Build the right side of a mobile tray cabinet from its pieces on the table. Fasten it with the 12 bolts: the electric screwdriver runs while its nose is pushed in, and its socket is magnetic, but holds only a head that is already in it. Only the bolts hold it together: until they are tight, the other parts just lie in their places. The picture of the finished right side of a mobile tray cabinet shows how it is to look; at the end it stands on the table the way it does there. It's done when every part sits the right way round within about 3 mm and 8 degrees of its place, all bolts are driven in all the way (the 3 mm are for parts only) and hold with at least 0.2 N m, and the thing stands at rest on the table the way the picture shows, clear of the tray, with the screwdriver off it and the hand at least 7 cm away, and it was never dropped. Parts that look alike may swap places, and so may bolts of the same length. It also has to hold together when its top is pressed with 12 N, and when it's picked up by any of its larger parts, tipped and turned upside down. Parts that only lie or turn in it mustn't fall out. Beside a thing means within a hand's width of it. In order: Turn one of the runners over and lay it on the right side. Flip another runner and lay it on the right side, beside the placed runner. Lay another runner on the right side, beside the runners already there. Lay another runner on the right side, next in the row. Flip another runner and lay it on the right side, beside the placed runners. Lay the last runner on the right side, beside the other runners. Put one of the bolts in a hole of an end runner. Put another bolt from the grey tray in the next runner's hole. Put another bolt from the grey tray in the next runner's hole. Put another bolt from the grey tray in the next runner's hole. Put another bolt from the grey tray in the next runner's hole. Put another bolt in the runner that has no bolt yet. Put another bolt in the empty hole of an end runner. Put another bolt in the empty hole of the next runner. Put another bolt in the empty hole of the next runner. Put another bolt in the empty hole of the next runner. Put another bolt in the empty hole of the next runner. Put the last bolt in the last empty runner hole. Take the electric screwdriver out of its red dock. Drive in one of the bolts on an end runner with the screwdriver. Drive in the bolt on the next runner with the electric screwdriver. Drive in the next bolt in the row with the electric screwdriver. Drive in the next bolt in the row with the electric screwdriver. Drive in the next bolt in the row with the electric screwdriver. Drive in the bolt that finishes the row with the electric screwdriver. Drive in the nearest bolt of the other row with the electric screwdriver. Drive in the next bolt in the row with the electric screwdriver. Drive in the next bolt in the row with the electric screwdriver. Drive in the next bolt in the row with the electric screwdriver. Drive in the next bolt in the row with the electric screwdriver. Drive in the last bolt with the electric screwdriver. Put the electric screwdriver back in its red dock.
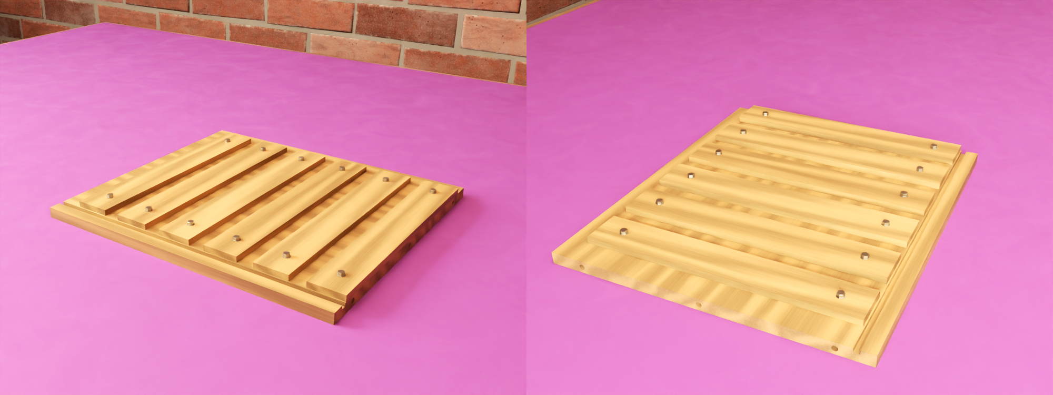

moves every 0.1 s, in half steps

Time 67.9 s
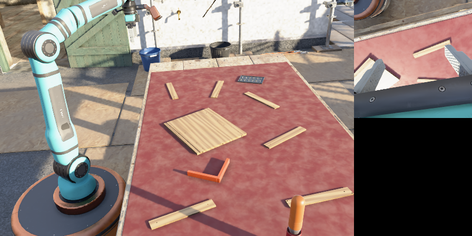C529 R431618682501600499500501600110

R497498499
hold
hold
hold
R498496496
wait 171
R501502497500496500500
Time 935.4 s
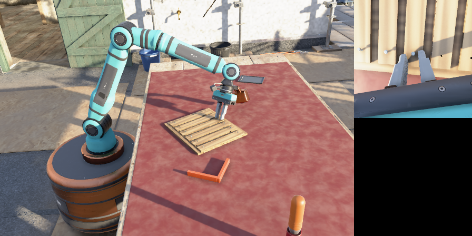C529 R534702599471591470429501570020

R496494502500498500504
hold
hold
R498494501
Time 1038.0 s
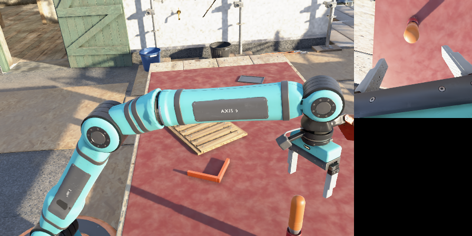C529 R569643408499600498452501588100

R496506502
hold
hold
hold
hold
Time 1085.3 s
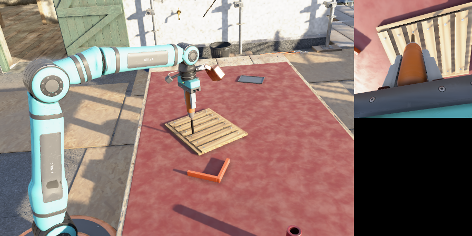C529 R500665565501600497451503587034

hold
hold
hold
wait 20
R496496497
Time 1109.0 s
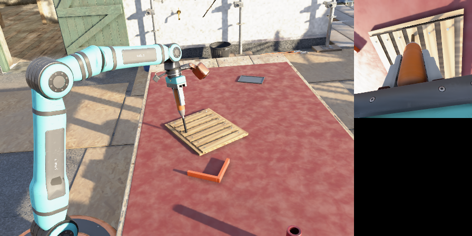C529 R488669581513597477453526584034

R482490536477500485500
R484476526492500493500
R488464517507500501500
R494460510521500510500
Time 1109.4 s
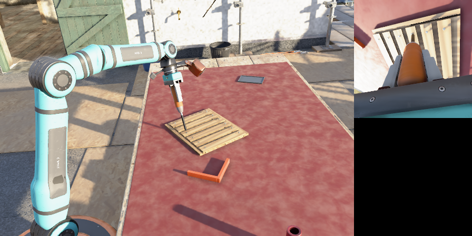C529 R486668586518593469455536582034

R503464505532500515500
R506474499539500521500
R507484496542500522500
R506490495536500518500
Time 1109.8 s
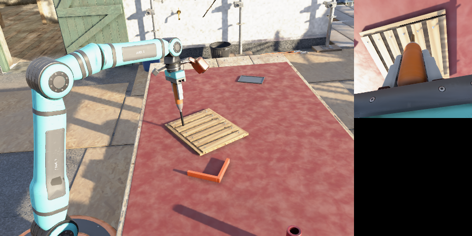C529 R487664587507599489452513587034

R504494496527500514500
R503496496517500507500
hold
R499496498505500502500
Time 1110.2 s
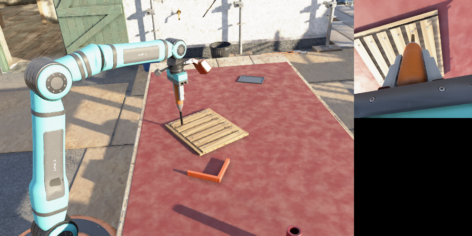C529 R488664586502600498452502588034

hold
hold
R499496498
hold
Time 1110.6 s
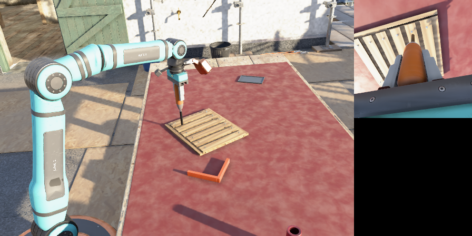C529 R488664586502600499452501587034

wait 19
R496494497
R492496493
R486500489
R485504487
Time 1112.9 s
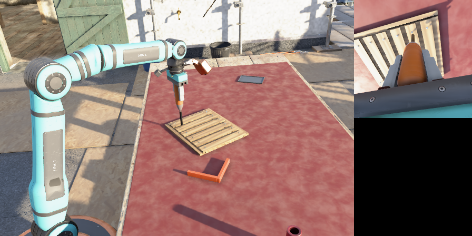C529 R487665586502600499452501587034

R487506491
R492506493
R496506496
R498504496
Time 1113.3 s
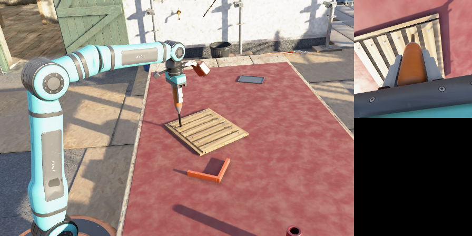C529 R486666585502600499452501587034

R499502498
R499502498
hold
hold
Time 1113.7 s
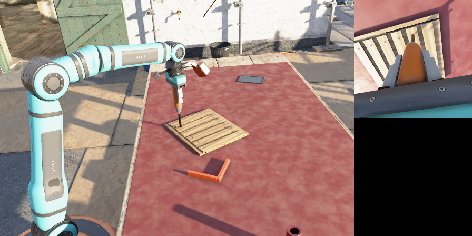C529 R486667585501600499452501587034

hold
hold
hold
hold
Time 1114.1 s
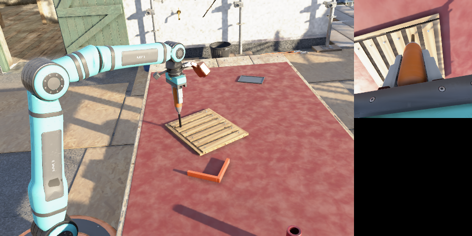C529 R486667585501600499452501587034

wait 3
R497502499
R497504499
R497506499
R499506498
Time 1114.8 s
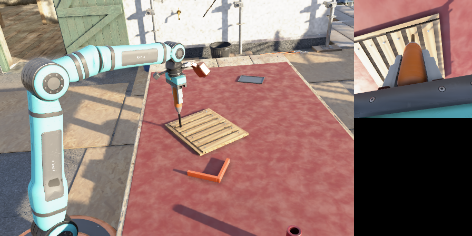C529 R486667585502600499452502587034

R499506498
R499506498
R497506499
R497506499
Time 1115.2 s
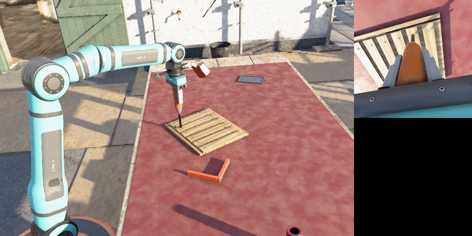C529 R486668585502600499452502587034

R497508499
hold
R497508499
hold
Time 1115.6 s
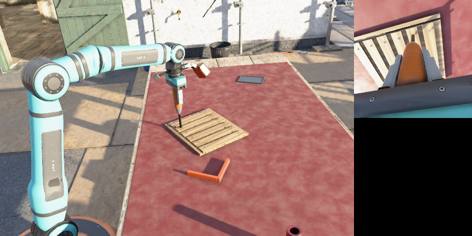C529 R486668585502600499452502587034

R497508499
hold
hold
hold
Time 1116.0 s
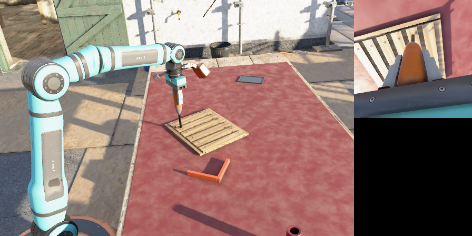C529 R486668585502600499452502587034

hold
hold
hold
hold
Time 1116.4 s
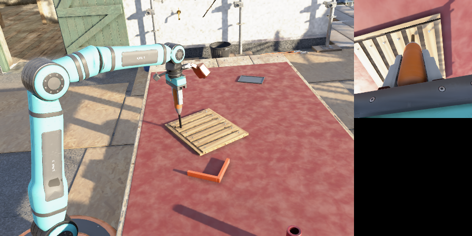C529 R486669585502600499452502587034

hold
hold
hold
R497506499
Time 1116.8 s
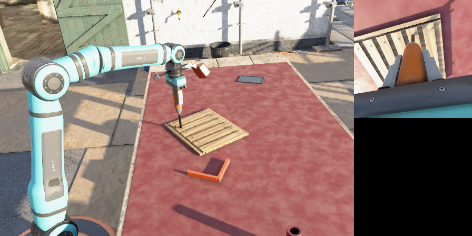C529 R486669585502600499452502587034

R497508499
hold
R497508499
hold
